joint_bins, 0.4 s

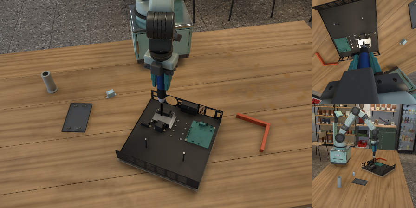R joints -10 26 -18 113 12 42 17, 431 -64 253, -1 0 -100, -53 -85 0, 33. Camera 1050 -163 892, -64 8 -76, 15 99 -2

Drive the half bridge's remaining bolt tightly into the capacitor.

132 113 126 160 126 110 120 1
